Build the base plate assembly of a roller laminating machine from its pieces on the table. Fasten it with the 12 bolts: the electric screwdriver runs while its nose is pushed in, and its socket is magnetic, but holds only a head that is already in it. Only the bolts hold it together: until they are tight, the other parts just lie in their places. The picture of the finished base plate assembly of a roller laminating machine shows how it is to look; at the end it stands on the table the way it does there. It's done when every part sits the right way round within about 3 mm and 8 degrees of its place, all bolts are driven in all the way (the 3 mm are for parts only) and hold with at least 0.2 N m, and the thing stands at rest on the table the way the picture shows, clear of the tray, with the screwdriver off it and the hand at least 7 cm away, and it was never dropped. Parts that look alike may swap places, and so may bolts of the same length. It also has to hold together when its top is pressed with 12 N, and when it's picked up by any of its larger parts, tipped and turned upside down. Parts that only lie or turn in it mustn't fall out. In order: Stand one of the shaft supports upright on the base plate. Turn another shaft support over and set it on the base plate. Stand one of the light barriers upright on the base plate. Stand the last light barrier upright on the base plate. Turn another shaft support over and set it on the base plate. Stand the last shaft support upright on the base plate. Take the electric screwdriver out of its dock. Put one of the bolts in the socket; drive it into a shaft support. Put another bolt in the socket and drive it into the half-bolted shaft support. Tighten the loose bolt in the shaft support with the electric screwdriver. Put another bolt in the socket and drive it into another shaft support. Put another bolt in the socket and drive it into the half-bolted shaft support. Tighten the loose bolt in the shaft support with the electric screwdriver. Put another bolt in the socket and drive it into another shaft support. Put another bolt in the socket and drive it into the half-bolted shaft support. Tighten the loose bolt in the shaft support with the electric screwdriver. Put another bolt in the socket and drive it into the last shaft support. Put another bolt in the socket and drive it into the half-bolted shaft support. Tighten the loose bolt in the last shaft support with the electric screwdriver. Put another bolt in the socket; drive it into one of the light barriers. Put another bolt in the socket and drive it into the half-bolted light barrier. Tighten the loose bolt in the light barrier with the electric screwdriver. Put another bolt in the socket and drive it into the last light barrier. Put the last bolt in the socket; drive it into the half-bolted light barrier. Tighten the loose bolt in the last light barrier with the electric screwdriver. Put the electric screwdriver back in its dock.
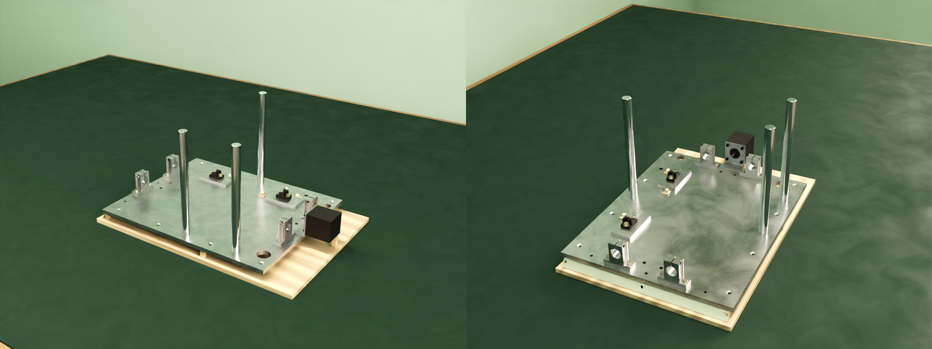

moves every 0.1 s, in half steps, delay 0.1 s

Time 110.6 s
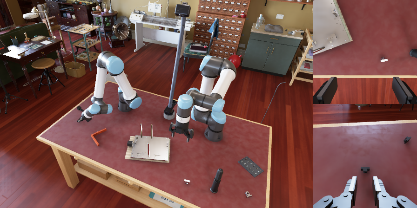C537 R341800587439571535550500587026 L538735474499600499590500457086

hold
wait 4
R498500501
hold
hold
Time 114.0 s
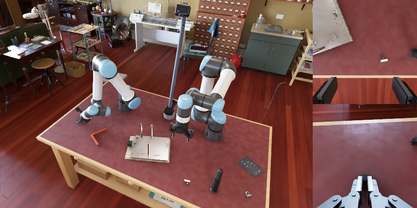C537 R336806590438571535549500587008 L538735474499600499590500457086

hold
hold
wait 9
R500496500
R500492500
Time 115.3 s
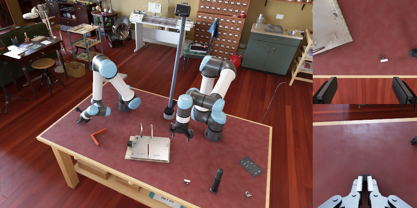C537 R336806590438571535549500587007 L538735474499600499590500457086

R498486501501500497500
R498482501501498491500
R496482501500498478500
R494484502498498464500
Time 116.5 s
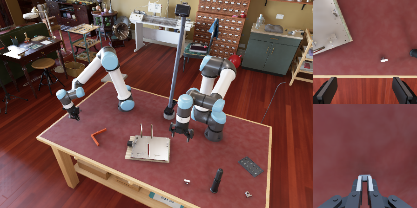C537 R333801592525596509535482592007 L538735474499600499590500457086

R491504504456524449500
R490510502463522461500
R492514501472516474500
R496518501483510485500 L500500500
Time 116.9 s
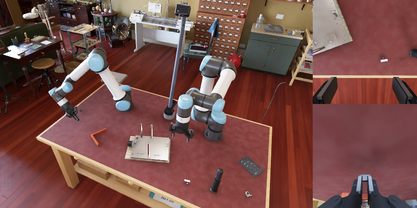C537 R331801593558577474545496589007 L538735474499600499590500457086

R498516501
R500514500
R500506500499500498500
hold
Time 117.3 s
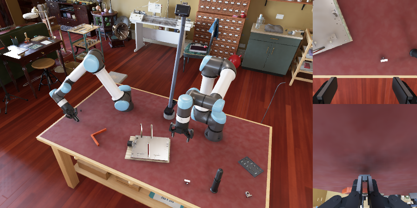C537 R331805593561571465549500587007 L538735474499600499590500457086

L500500500
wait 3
R501502502
hold
R500504500
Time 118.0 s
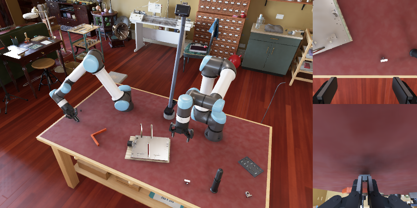C537 R331805593562570465549500587007 L538735474499600499590500457086

R500508500
R500508500
R500506500
R500506500
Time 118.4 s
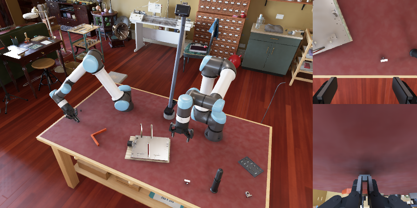C537 R331806593562570465549500587007 L538735474499600499590500457086

R500506500501500502500
hold
hold
hold
R500506500501500502515
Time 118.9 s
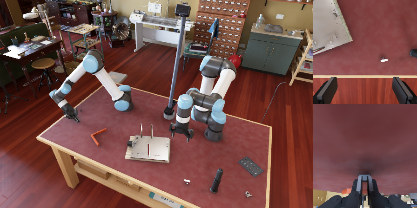C537 R331806593562570465549500587007 L538735474499600499590500457086

hold
R502504499500500500500
hold
hold
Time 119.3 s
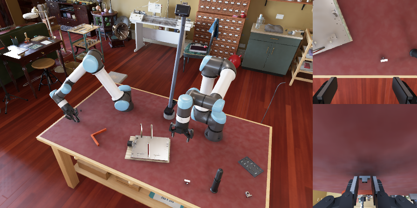C537 R331806593562571465549500587022 L538735474499600499590500457086

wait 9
R500500500
R500496500
R496488501
R494478502
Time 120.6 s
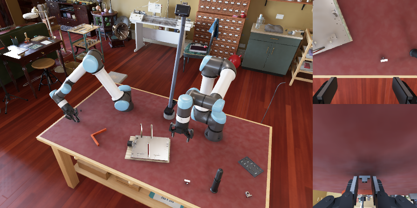C537 R331806594562570465549500587023 L538735474499600499590500457086

R493470503
R491464506
R491466506506504500500
R494472502515510500505
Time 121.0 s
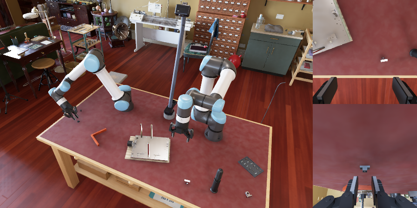C537 R329800594562571465549500587023 L538735474499600499590500457086

R498480501525520503500
R502486499535528505497
R506496498543534506500
R507502497546540507500
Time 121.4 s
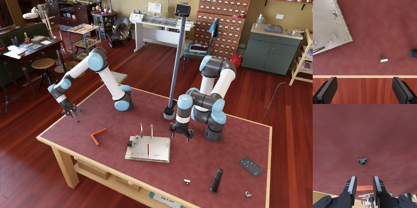C537 R329795595556578470561486578026 L538735474499600499590500457086

R509502496546546512500
R509502494545550514503
R507502495541552516500
R507502497535552518503
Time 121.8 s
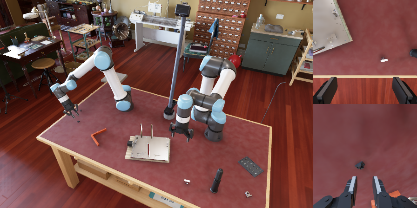C537 R330796594541590483585470543027 L538735474499600499590500457086

R509502496532556521500
R509502494528558521500
R507504495524558523500
R507504495521556524500
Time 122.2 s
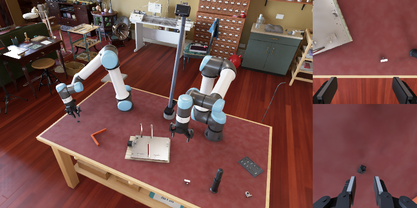C537 R332796593522597492597478497030 L538735474499600499590500457086

R507508497515550522500
R506514498510542520500
R503520497507530512500
R501522497503518507500
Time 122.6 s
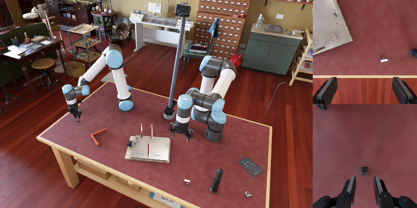C537 R333798592504600499591496458030 L538735474499600499590500457086

R500520500501508504500
R500514500501502502500
hold
hold
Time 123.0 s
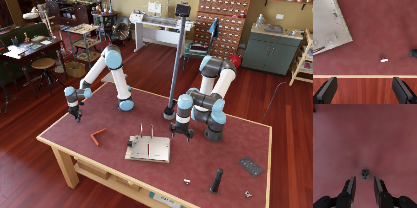C537 R333802592501600501587500451030 L538735474499600499590500457086

R500500500
hold
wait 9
R500504500
R500508500500498500500
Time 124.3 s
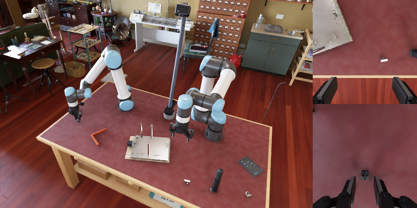C537 R333802592500600501587500451030 L538735474499600499590500457086

R500514500
R501520502
R503518501
R500512500499498503482
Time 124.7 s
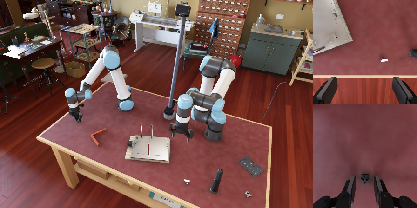C537 R333806592501600501587500451030 L538735474499600499590500457086

hold
R500502500500500500500
hold
R500500500500500500493
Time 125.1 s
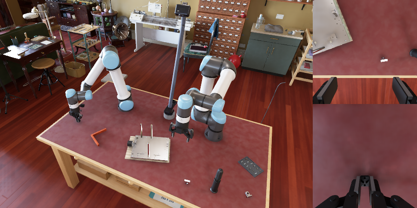C537 R333807592500600500588500452013 L538735474499600499590500457086

R500500500500500500494
R500500500500500500494
hold
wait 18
R500496500
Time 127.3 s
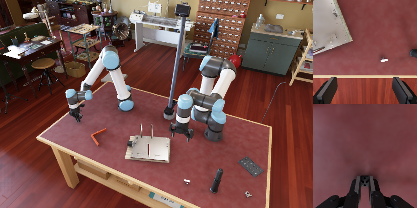C537 R333807592500600500588500452012 L538735474499600499590500457086

R500492500
R501482497
R505474496500502500500
R517466489500504500500
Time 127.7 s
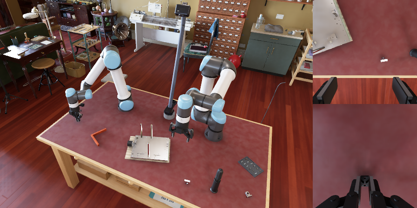C537 R334804592500600500588500452012 L538735474499600499590500457086

R533462480500508500500
R552464468502514499500
R569470457501518497500
R579474451499518498500
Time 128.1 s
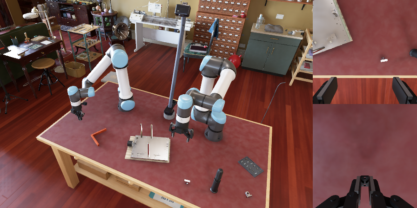C537 R343796586499600501583501445012 L538735474499600499590500457086

R582476447500518500500
R586478446500520500500
R588482445499522498500
R590484444499522498500
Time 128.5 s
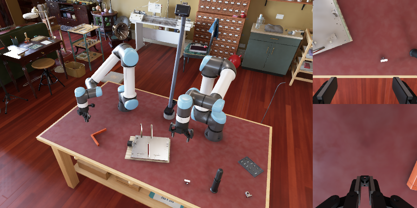C537 R361791575499600501574502433012 L538735474499600499590500457086

R588484445499520498500
R586486446499520498500
R587488443499520498500
R590490444497520499500
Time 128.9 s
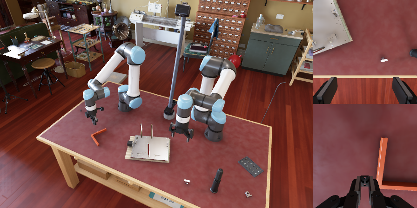C537 R381788563499600502562502422012 L538735474499600499590500457086

R588490445497520499500
R586492446499522496500
R586496446499522496500
R587496443499520498500
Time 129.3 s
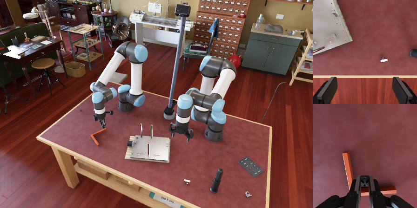C537 R400786551499600501549501413012 L538735474499600499590500457086

R587498443499520498500
R587498443497520499500
R591500442497520499500
R588502445499520498500
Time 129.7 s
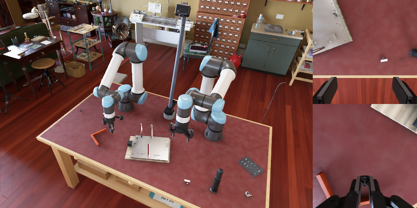C537 R420785538499600501535501406012 L538735474499600499590500457086

R586502446499520498500
R587504443499520498500
R587506443497522499500
R589508443497522499500
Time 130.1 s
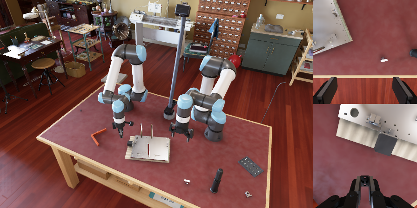C537 R439786526499600501520502402012 L538735474499600499590500457086

R589508443497520499500
R586508446499520498500
R586510446499520498500
R580514448499518498500
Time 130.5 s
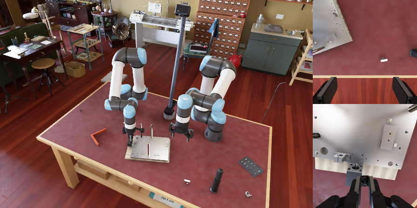C537 R459787514499600501503501400012 L538735474499600499590500457086

R573518451497518499500
R558524462497514499500
R539530474499508498500
R520532485499504496500
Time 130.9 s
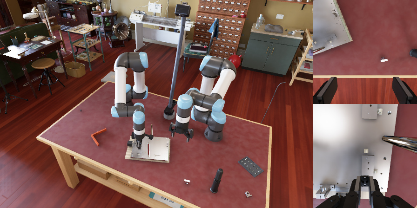C537 R473792505499600501492501400012 L538735474499600499590500457086

R506532493
R501526497
R500516500
R500510500
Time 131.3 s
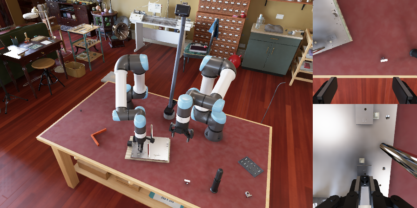C537 R475798504500600500491500400012 L538735474499600499590500457086

hold
hold
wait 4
R498502501
R498504501
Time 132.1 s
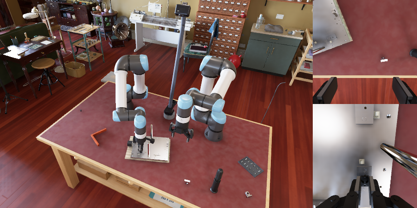C537 R475799504500600500491500400012 L538735474499600499590500457086

R500508500
R500508500
R500506500
hold
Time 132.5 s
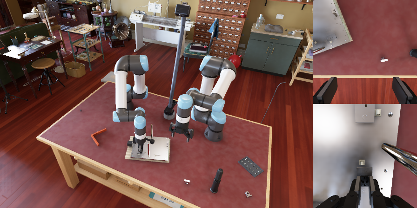C537 R475800504500600500491500400012 L538735474499600499590500457086

hold
R500502500
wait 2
R500502500500500500514
R500502500500500500507
hold
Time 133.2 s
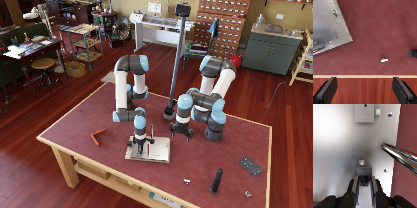C537 R475800504500600500491500400028 L538735474499600499590500457086

hold
hold
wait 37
R500496500
R500490500
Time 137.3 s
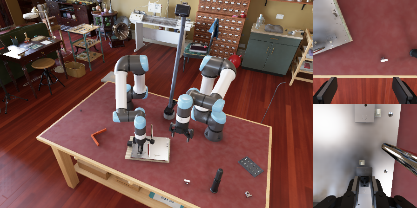C537 R475800504500600500491500400019 L538735474499600499590500457086

R500478500
R496470501500500500505
R487466510
R472466522
